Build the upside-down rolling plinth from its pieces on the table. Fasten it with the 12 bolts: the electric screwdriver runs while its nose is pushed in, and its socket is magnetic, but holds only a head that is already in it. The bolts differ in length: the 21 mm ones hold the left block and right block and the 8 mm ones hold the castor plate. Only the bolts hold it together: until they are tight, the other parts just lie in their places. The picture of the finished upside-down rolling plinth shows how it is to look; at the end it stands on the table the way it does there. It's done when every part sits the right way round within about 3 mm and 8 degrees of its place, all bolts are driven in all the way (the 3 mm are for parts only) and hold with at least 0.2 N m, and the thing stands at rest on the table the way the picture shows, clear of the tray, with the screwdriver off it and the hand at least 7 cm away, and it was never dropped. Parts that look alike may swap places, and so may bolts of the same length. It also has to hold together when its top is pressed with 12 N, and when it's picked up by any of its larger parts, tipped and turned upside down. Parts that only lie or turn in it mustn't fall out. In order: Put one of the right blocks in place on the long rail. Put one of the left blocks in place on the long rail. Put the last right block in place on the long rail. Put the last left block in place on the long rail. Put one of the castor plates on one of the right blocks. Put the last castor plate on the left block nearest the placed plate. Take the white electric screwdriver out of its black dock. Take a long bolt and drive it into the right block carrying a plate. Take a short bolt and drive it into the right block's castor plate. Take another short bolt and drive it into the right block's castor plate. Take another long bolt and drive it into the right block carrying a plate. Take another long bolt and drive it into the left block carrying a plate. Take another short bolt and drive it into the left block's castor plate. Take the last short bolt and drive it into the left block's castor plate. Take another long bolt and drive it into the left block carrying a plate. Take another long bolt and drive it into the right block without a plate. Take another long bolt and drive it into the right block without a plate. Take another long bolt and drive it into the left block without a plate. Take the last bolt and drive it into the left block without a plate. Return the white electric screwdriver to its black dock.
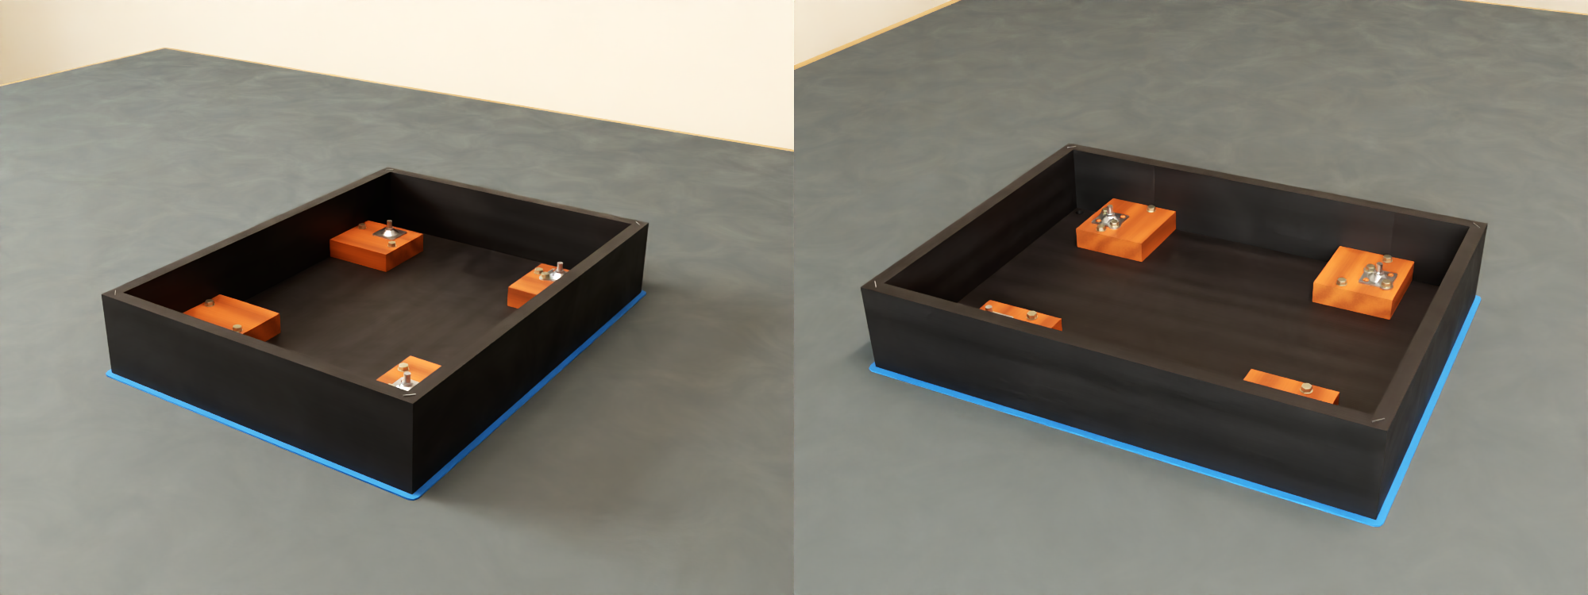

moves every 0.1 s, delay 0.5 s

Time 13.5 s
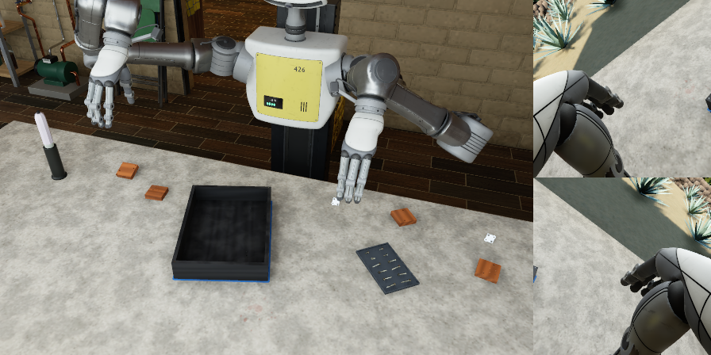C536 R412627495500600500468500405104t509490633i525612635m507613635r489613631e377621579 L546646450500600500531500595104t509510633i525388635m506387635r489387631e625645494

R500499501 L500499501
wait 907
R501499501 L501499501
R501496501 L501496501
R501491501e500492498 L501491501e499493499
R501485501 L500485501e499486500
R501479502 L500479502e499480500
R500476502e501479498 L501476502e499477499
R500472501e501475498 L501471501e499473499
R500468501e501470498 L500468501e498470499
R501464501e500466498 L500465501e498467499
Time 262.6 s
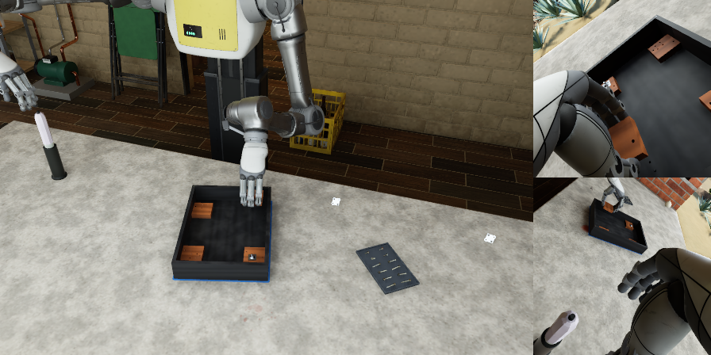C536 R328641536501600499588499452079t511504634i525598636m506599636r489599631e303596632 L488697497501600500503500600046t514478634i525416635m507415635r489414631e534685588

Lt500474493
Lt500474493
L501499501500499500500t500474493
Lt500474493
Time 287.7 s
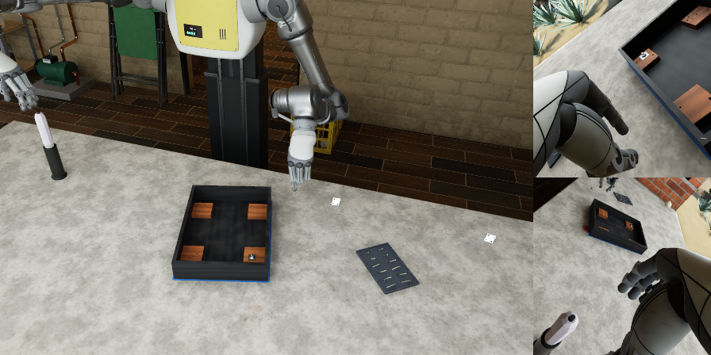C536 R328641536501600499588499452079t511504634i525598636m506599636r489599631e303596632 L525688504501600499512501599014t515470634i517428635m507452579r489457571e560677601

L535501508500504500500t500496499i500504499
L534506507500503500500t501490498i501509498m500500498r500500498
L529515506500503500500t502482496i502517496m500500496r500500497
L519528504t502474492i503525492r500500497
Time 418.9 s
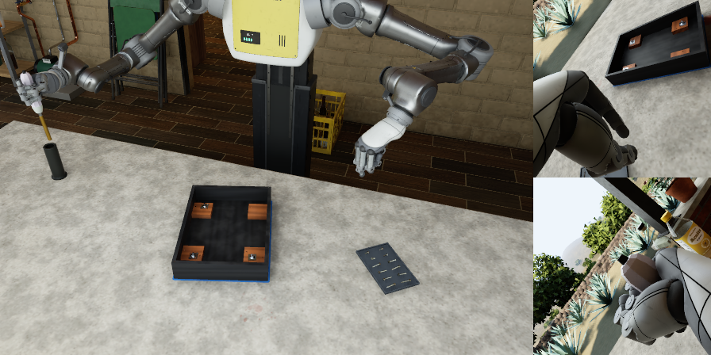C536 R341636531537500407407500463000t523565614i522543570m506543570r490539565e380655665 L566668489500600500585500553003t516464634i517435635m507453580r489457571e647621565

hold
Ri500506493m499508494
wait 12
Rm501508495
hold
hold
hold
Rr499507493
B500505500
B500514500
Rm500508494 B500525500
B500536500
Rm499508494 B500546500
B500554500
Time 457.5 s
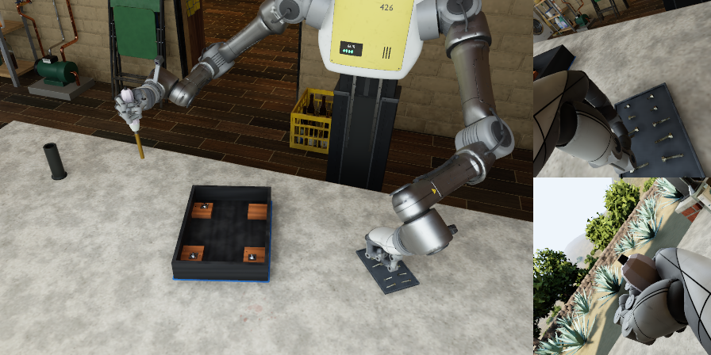C536 R419636505540499408408501460000t523565614i522543570m506543570r490539565e456654641 L572704442504600503554500416000t519456622i520444622m507452570r489455562e634642485

R549495486500481501500i500507493 L492494509493471505500t500496499
R550496486500481500500r499507493 L492494510492471504500
R552495485500481501500 L492494510491472503500
R551495485500481501500e480478465 L490493509490474502500t501495498i501503499
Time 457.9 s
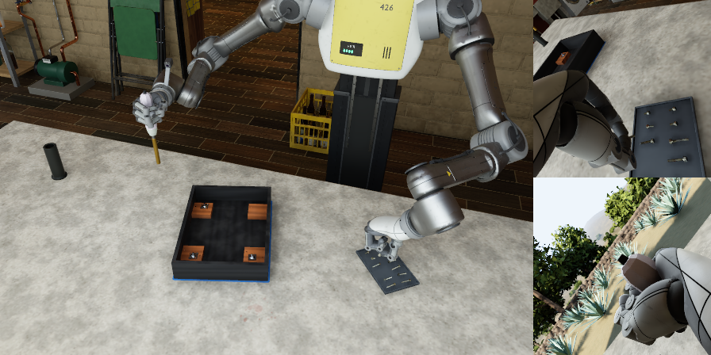C536 R437636501558499419419500442000t523565614i522543570m506543570r489539564e450647640 L570699444497600497577500437000t519456622i520444622m507452570r489455562e648650491

R551494484501481501500 L488494509489475501500
R550495484501482501500 L487495511486478500500
R549495485500482502500 L486496513483482499500
R551497485500481502500m501508495 L486497515480487499500e478525534
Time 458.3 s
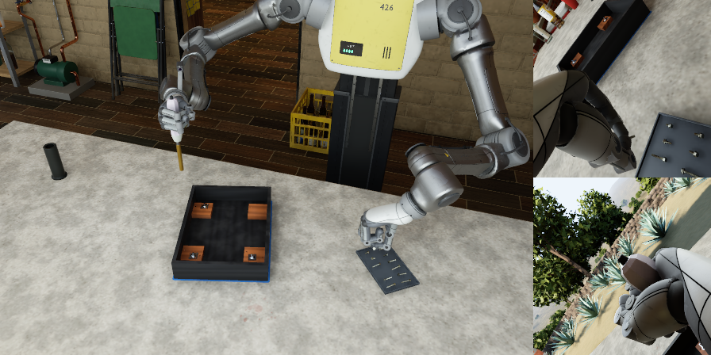C536 R462635495580498440440499420000t523565614i522543570m505543570r489539565e439634630 L566696448497598483598500480000t519455622i520444623m507452570r489455562e657663505

R552497484500481502500i501506493 L485500517477492498500
R554496484500481501500r500507493 L484503517474497496500
R553495484500482501500 L483504517473502495500
R553496484500482502500 L484506517472507495500
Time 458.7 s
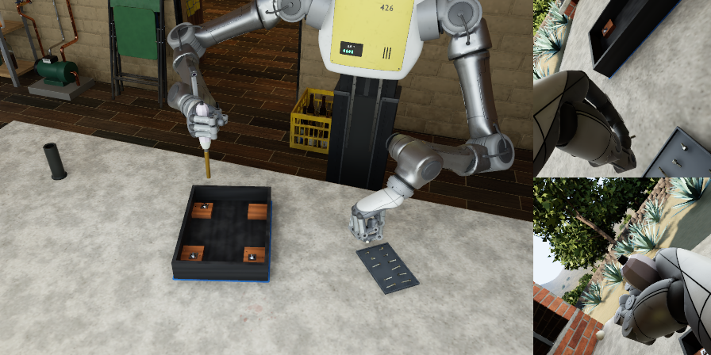C536 R483633488593497463463499407000t523565614i521544570m505543570r489539565e433628613 L561694451504594466599501514000t519455622i520444623m507452570r489455562e651673517

R553496484500482502500 L486507517472510496500
R553495484500482502500 L487508516472512497500
R554495484500482502500 L487507513473512498500
R556495483499481501500m499507494 L488507510474512499500
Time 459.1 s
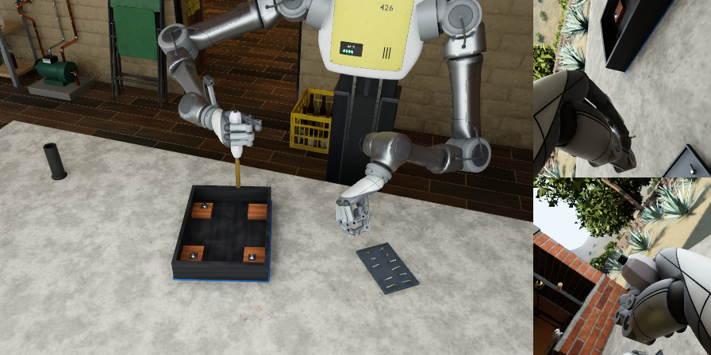C536 R505632483599496490490498401000t523565614i522543570m506543570r489539565e432624591 L555693457511578438597504523000t519455622i520444623m507452570r489455562e646681531

R556495482499482501500 L490506503480510500500
R555495483499483502500 L494505493489506500500
R549494486500485502500 L497502488496503500500
R538495491500489501500 L499500493
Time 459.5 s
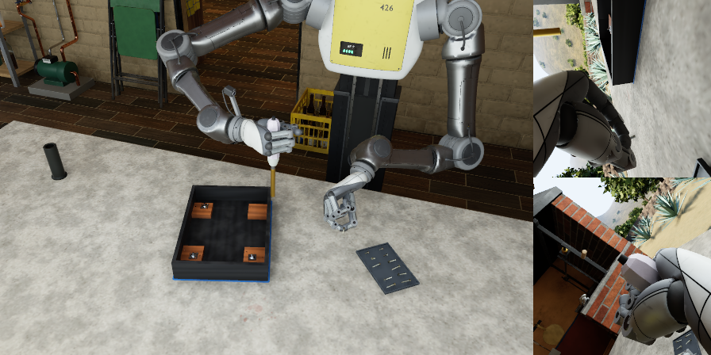C536 R527631477599496516516498401000t523565614i522544570m506543570r490539565e438620567 L548694462504547412600504507000t519455622i520444623m507452570r489455562e648685542

R524497496499493501500
R510498500
hold
R500498501i501506493
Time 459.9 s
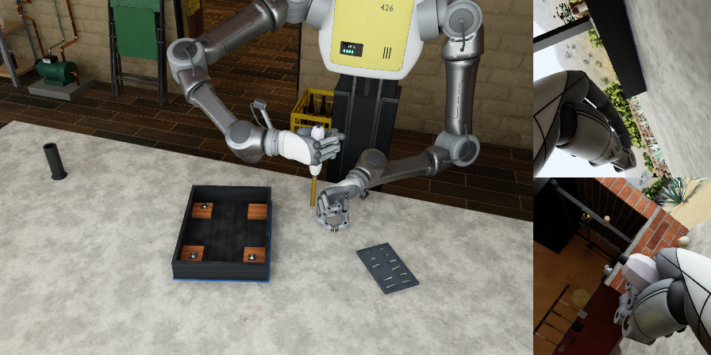C536 R549630470591496542542497409000t523565614i522544570m506543570r490539565e452617543 L544695460495526404600505496000t519455622i520444623m507452570r489455562e648686546

hold
R501499501499500501500m501508494
hold
Rr499507493 Li500504498
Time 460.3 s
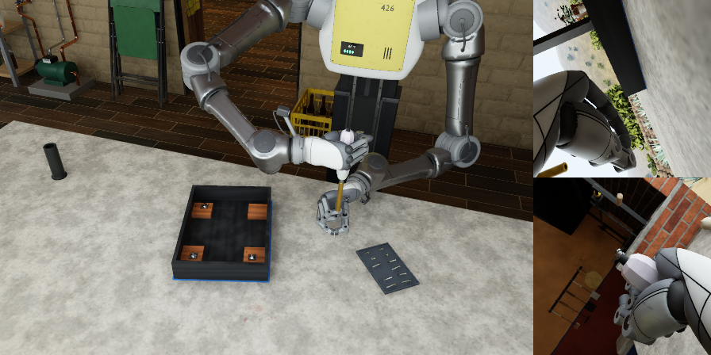C536 R557629469587496550550497413000t523565614i522544570m506543570r490539565e457617537 L544695459494526404600505495000t519455622i520444623m507452570r489455562e648686545

hold
R501498501
hold
Rm499507494
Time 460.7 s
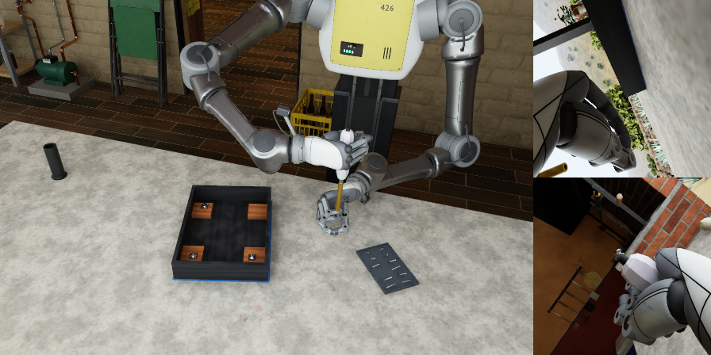C536 R557629468587497550550497413000t523565614i522544570m506543570r490539565e457616537 L544695459494526404600504495000t519455622i520444623m507452570r489455562e648686545

hold
hold
hold
hold
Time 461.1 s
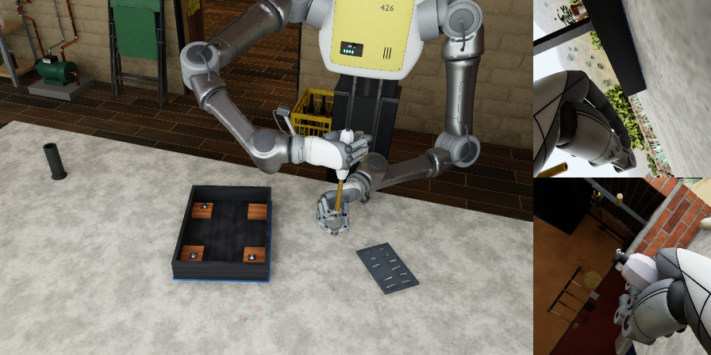C536 R557629468587497550550497413000t523565614i522544570m506543570r489539565e457616537 L544695459494526404600504495000t519455622i520444623m507452570r489455562e648686545

hold
hold
hold
hold
hold
hold
Rm501508494
hold
hold
hold
hold
Ri500506492
Rm499508494
Lt501496498
hold
hold
hold
Ri501506493
hold
hold
hold
hold
Rm501508495r500507493
hold
hold
hold
hold
hold
Rm499507494
hold
hold
hold
hold
hold
Rr499507493
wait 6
Rm501507494
hold
hold
hold
hold
hold
Rm500508494
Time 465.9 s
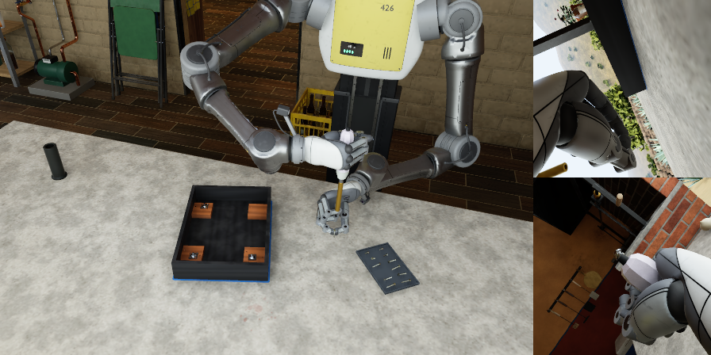C536 R557629468587497550550497413000t523565614i522544570m506543570r489539565e457616537 L544695459494526404600504495000t519455622i520444623m507452570r489455562e648686545

hold
L501494500
Rm499508494 L501487499502501500500
L501478498504502500500
L501472498505502500500
L501471499505502501500
L500475499505502501500
L500484500
L500493500
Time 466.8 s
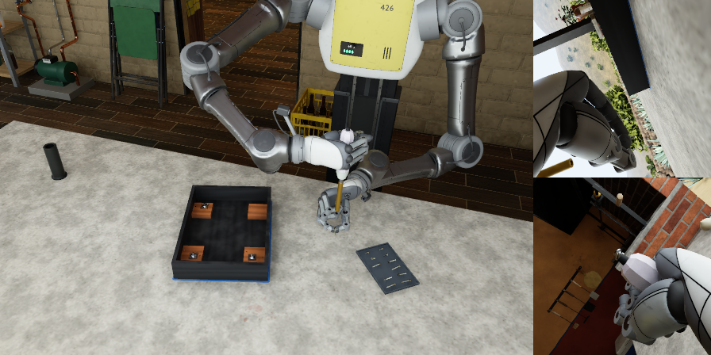C536 R557629468587497550550497413000t523565614i522544570m506543570r489539565e457616537 L544690459492528404600505494000t519455622i520444623m507452570r489455562e650684540

hold
Rm500508495 L500498501500500500500
hold
L501499501
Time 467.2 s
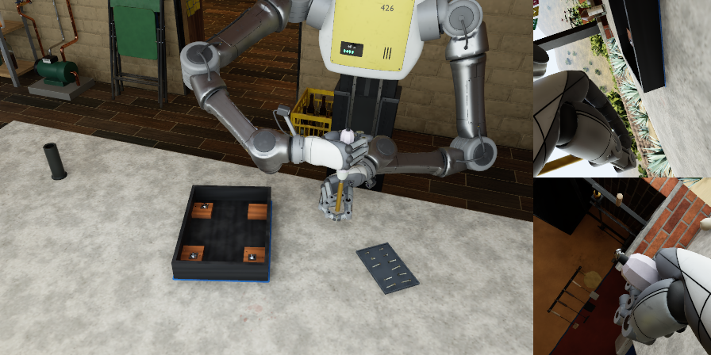C536 R557629468587497550550497413000t523565614i522544570m506543570r489539565e457616537 L544681458490534407599506491000t519455622i520444623m507452570r489455562e653680530

hold
hold
hold
hold
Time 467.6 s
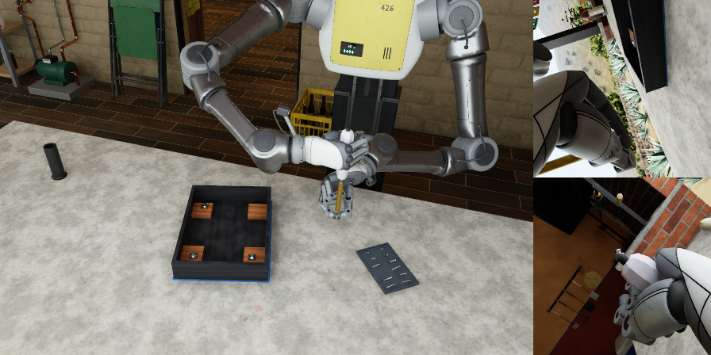C536 R557629468587497550550497413000t523565614i522544570m506543570r489539565e457616537 L544681458490535407599506491000t519455622i520444623m507452570r489455562e653679529

hold
Rm501507494
hold
Ri501506493
hold
hold
hold
hold
Rm499507494
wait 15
Rm501508494
hold
Ri500506493
hold
hold
hold
Rm499508495 Lt500497499
hold
hold
Lt500496499
Li501504498
Ri501506493m500507494
Lt500496498
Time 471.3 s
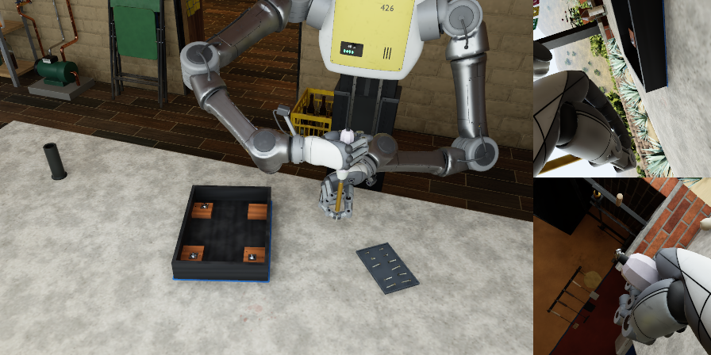C536 R557629468587497550550497413000t523565614i522544570m506543570r489539565e457616537 L544681458490534407599506491000t519455622i520444623m507452570r489455562e653679529

Li500505497
hold
Li501505498
hold
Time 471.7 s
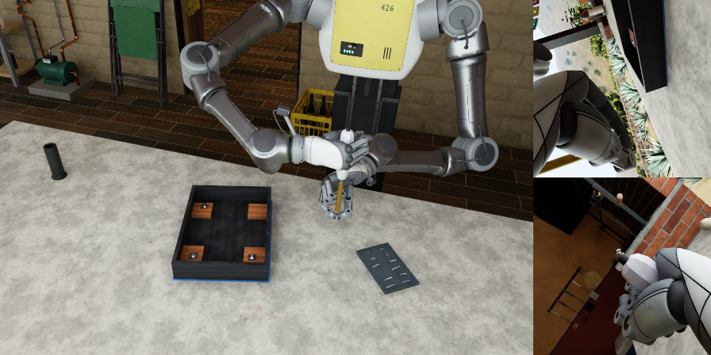C536 R557629468587497550550497413000t523565614i522544570m506543570r489539565e457616537 L544681458490534407599506491000t519455623i520444623m507452570r489455562e653679529

hold
hold
hold
hold
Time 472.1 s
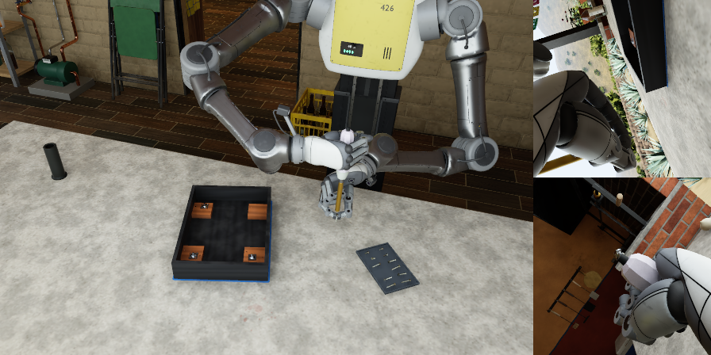C536 R557629468587497550550497413000t523565614i522544570m506543570r489539565e457616537 L544681458490534407599506491000t519455622i520444623m507452570r489455562e653679529

hold
hold
Rm501507494
hold
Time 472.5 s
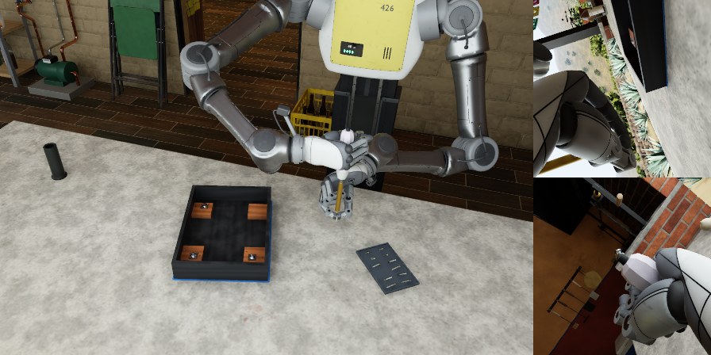C536 R557629468587497550550497413000t523565614i522544570m506543570r489539565e457616537 L544681458490534407599506491000t519455622i520444623m507452570r489455562e653679529

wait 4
Rm500508494
L500496501500501499500
L500493500
Rm499508494 L501493500
L501493500
L500493501500501500500
L499494501
L500496501
hold
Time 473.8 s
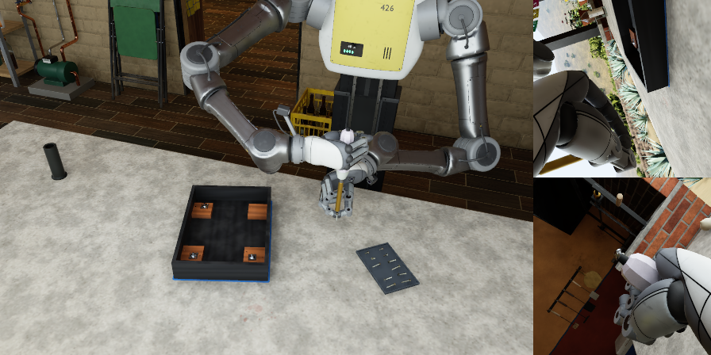C536 R557629468587497550550497413000t523565614i522544570m506543570r489539565e457616537 L544679458489535407599505490000t519455622i520444623m507452570r489455562e654678527

hold
L500500501
L500505501
L500511502e499502504
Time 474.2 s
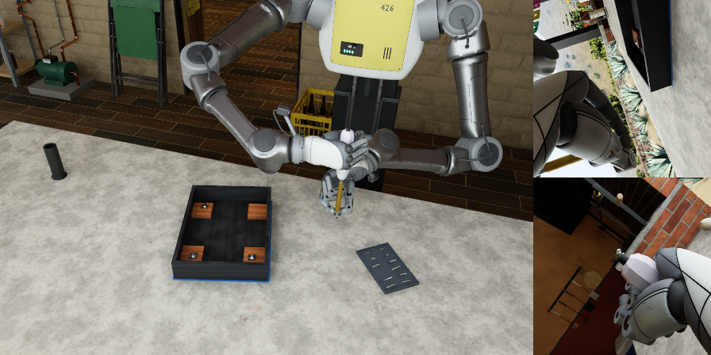C536 R557629468587497550550497413000t523565614i522544570m506543570r489539565e457616537 L544677458488535407599505489000t519455622i520444623m507452570r489455562e654678526

L501513502
L501513501
L501508500
hold
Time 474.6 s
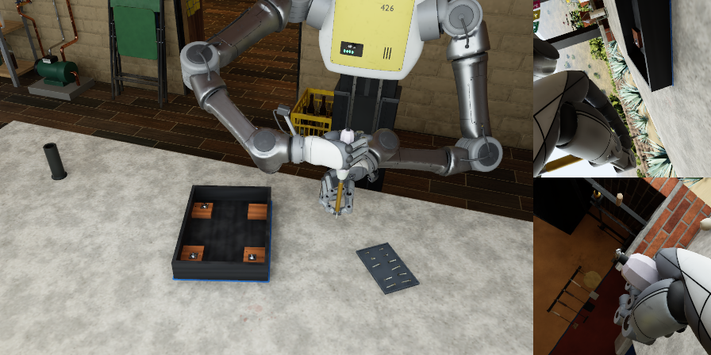C536 R557629468587497550550497413000t523565614i522544570m506543570r489539565e457616537 L544678457489535407599505490000t519455622i520444624m507452570r489455562e654678526

Rm501508495 L501500501
hold
hold
hold
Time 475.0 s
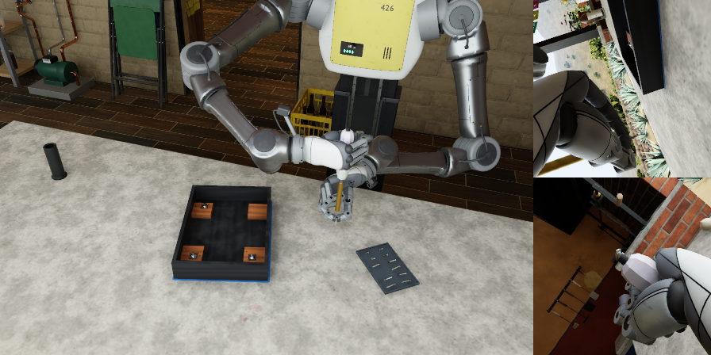C536 R557629468587497550550497413000t523565614i522544570m506543570r489539565e457616537 L544683458488535407599505490000t519455622i520444624m507452570r489455562e654679529

hold
hold
Rm499507494
hold
L500499501
Rr500508494
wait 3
Rr499507493
hold
hold
